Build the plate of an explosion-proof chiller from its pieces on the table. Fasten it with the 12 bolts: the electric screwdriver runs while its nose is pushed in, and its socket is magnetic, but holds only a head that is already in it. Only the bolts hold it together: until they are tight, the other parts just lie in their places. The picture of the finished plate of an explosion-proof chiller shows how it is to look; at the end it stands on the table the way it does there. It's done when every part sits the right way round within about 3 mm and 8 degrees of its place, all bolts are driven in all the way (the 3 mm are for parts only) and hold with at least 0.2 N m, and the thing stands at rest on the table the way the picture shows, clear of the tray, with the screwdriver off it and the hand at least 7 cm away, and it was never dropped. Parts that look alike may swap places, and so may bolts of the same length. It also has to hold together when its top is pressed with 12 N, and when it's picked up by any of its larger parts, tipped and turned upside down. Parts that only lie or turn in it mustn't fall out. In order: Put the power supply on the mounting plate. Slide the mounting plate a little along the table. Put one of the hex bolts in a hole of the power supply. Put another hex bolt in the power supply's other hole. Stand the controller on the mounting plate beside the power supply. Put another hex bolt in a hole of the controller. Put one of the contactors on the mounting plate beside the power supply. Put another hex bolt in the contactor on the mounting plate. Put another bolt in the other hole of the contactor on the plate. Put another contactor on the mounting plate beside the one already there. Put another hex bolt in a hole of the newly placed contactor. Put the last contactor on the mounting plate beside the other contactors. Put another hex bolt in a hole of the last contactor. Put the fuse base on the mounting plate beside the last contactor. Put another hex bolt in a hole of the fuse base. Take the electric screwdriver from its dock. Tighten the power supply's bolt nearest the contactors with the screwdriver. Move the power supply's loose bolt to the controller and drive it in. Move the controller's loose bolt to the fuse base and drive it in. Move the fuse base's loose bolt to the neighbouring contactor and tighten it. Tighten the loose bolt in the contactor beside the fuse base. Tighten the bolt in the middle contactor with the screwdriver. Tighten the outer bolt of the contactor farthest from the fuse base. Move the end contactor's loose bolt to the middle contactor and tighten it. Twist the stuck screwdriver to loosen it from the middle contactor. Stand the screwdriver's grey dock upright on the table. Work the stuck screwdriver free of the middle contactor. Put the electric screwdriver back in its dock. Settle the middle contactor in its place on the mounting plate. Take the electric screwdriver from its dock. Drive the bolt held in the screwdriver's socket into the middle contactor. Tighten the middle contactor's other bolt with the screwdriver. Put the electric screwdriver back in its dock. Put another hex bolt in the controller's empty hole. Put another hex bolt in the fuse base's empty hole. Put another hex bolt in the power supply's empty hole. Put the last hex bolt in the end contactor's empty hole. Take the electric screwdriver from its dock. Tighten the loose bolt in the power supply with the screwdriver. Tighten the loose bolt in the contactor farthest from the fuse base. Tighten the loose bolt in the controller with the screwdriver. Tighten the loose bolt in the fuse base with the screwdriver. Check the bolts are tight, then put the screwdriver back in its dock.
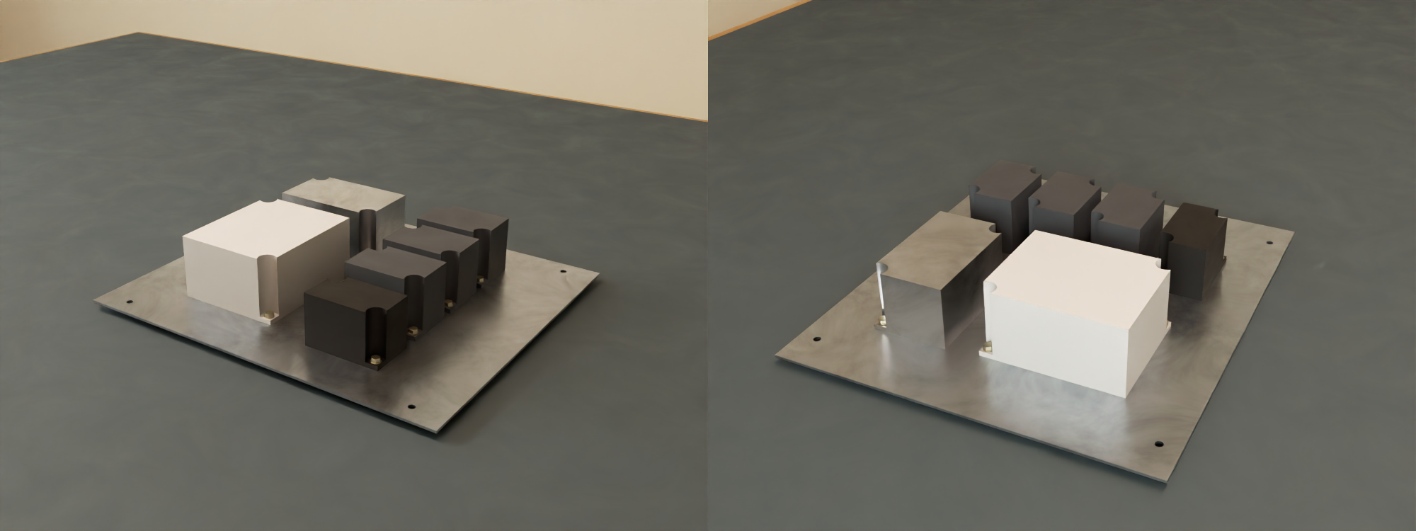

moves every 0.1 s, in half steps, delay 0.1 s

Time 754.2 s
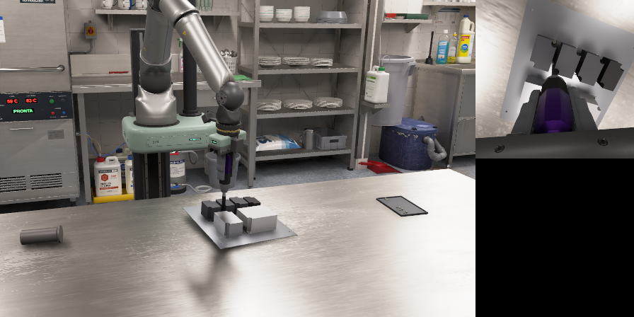C517 R495615577497600505562498579031e447492614

hold
hold
hold
hold
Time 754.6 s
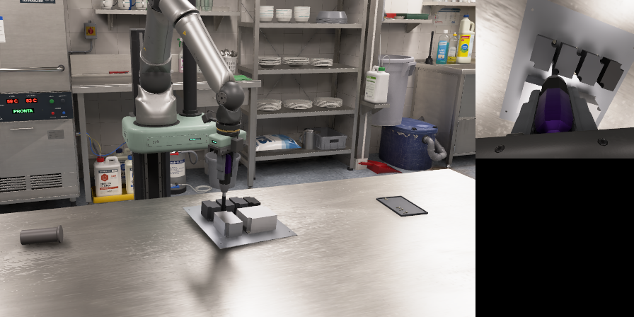C517 R495615577497600505562498579031e447492614

hold
hold
hold
hold
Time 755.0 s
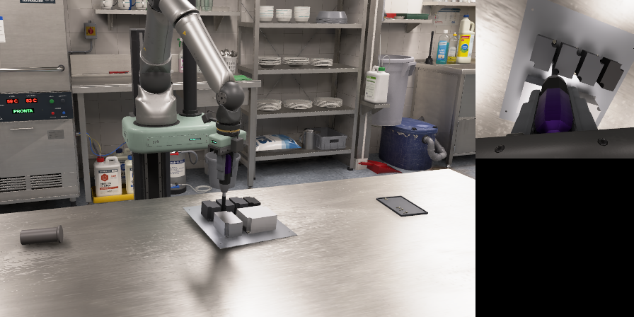C517 R495615577497600505562498579031e447492614

hold
hold
hold
hold
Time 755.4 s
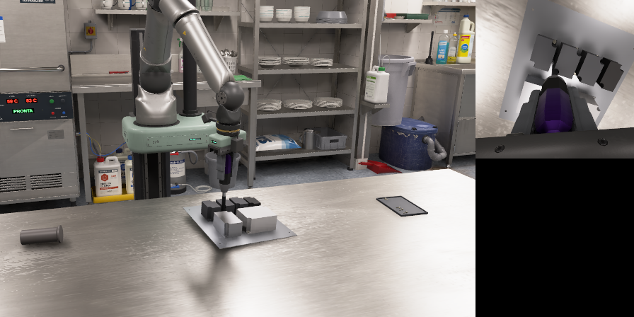C517 R495615577497600505562498579031e447492614

hold
hold
hold
hold
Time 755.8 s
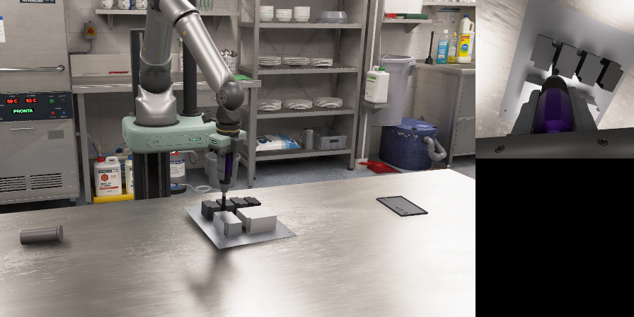C517 R495615577497600505562498579031e447492614

hold
hold
hold
hold
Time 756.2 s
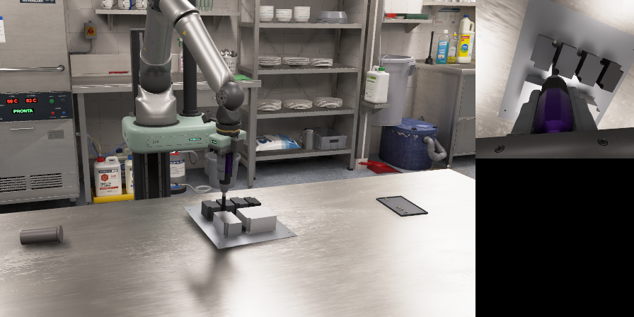C517 R495615577497600505562498579031e447492614

hold
hold
hold
hold
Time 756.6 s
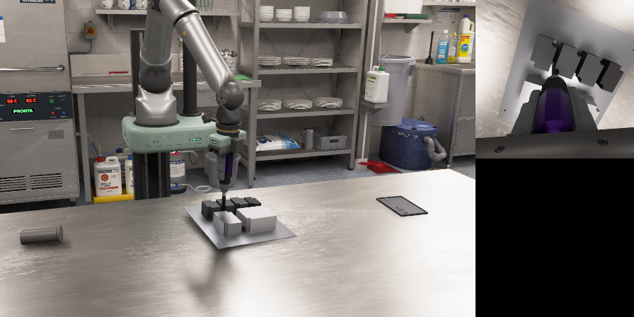C517 R495615577497600505562498579031e447492614

hold
hold
hold
hold
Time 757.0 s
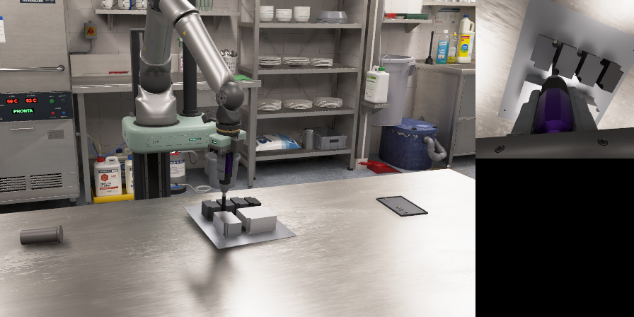C517 R495615577497600505562498579031e447492614

hold
hold
hold
hold
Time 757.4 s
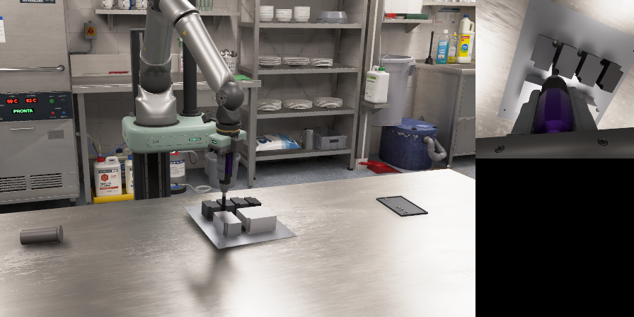C517 R495615577497600505562498579031e447492614

hold
hold
hold
hold
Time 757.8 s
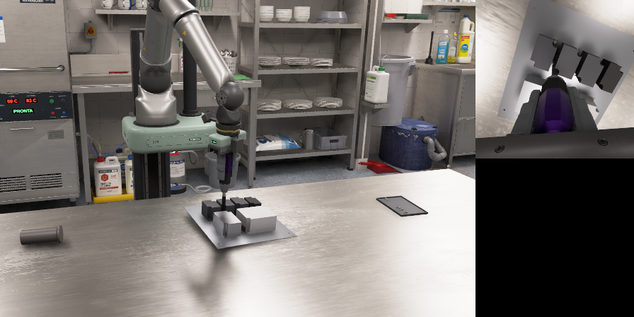C517 R495615577497600505562498579031e447492614

hold
hold
hold
hold
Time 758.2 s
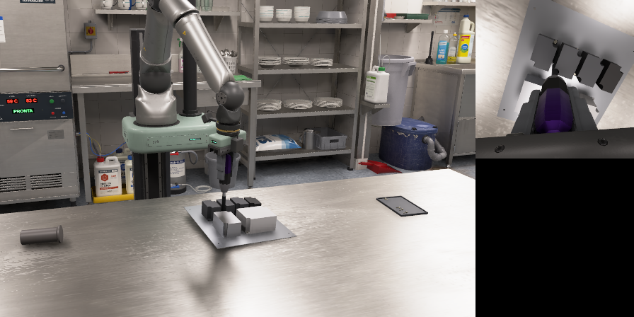C517 R495615577497600505562498579031e447492614

hold
hold
hold
hold
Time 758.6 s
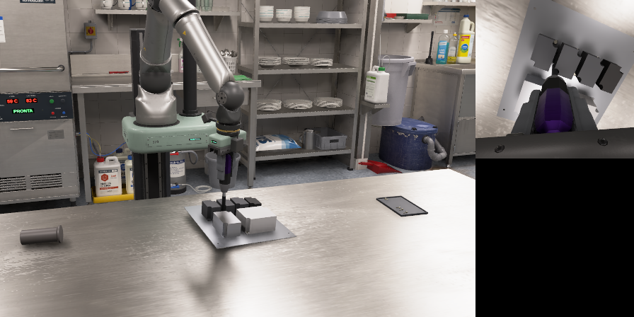C517 R495615577497600505562498579031e447492614

hold
hold
hold
hold
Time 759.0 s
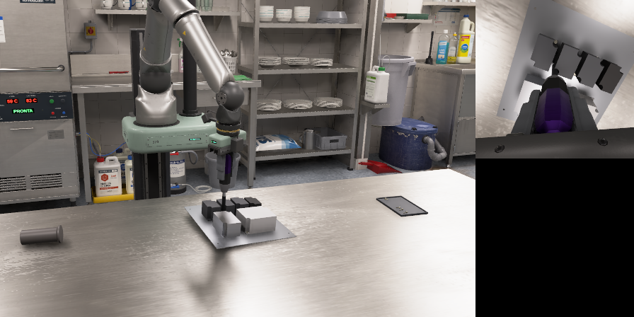C517 R495615577497600505562498579031e447492614

R500486500
R499488498498500494500
R497490500
R498490501498500494500
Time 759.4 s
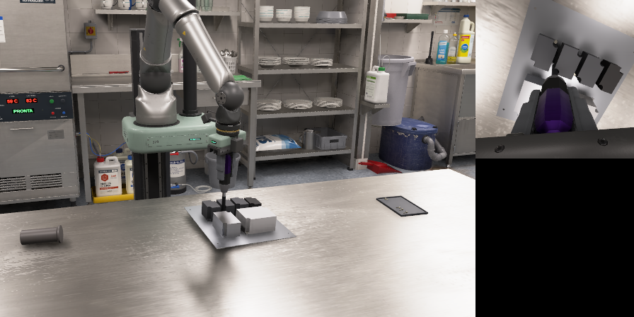C517 R495615577498600505562498579031e447492614

R497490503499500493500
R496490501
R494492500498500494500
R496494501498500494500
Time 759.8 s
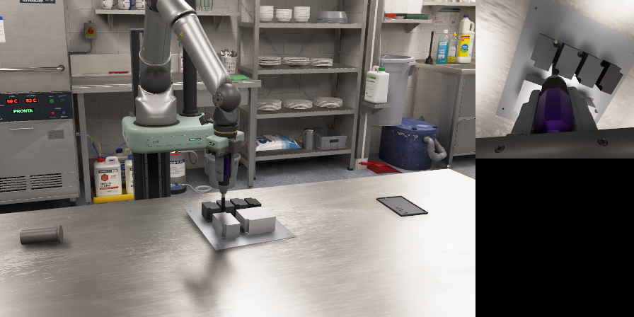C517 R494616577500600505562496579031e446492613

R498494501
R498494501500500494500
R497496503500500494500
R497498503500502494500
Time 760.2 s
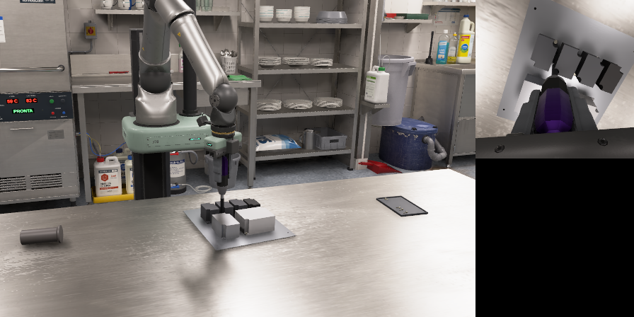C517 R493617577502600504561496579031e445491613

R497496500
R497496500502500496500
hold
hold
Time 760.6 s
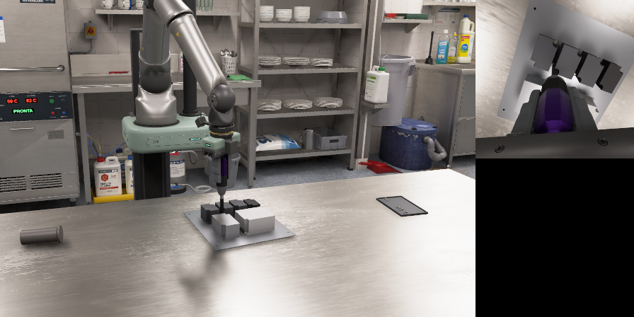C517 R492617578503600504562495579031e444491613

R497498500
hold
hold
hold
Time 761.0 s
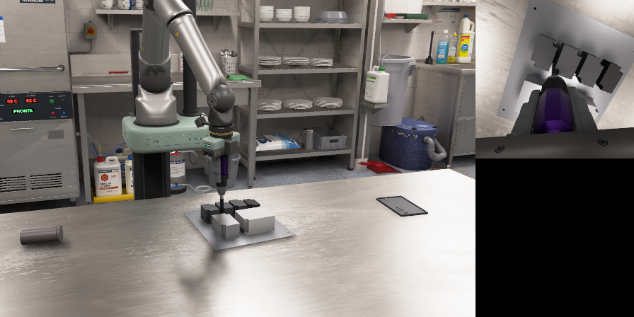C517 R492617578503600504562495579031e444491613

hold
hold
hold
hold
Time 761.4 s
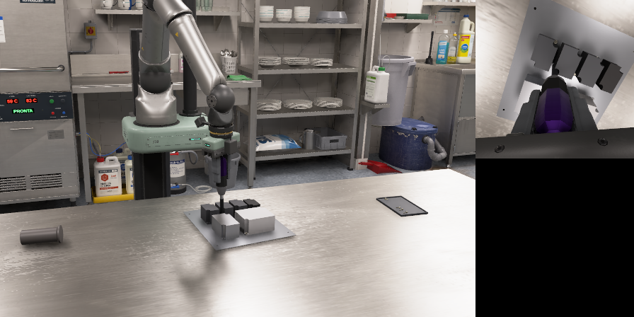C517 R492617578503600504562495579031e444491613

hold
hold
hold
hold
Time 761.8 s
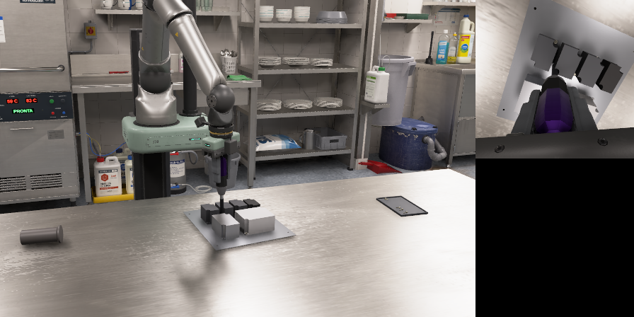C517 R492617578503600504562495579031e444491613

hold
hold
hold
hold
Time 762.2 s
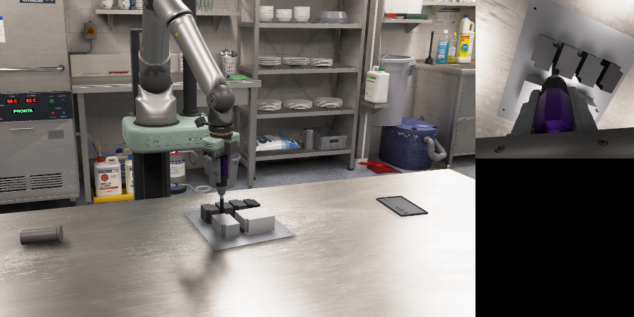C517 R492617578503600504562495579031e444491613

hold
hold
hold
hold
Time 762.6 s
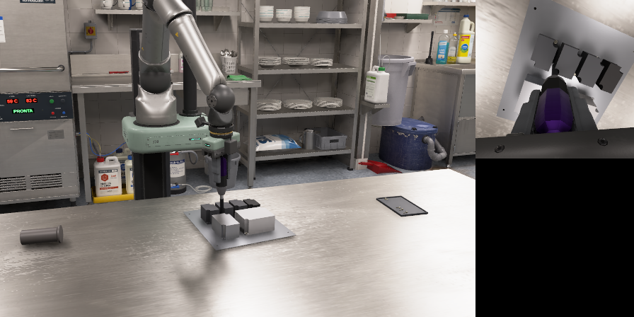C517 R492617578503600504562495579031e444491613

hold
hold
hold
hold
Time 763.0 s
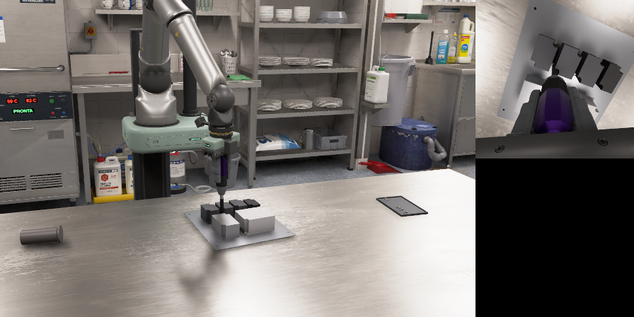C517 R492617578503600504562495579031e444491613

hold
hold
hold
hold
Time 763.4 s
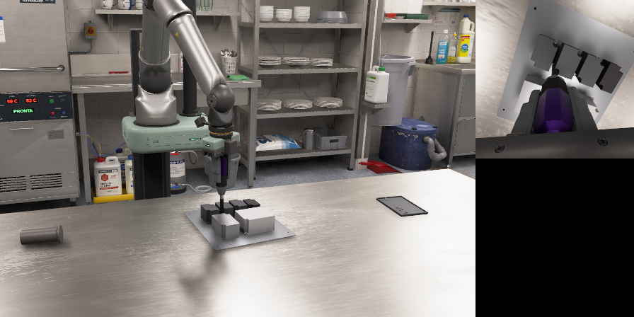C517 R492617578503600504562495579031e444491613

hold
hold
hold
hold
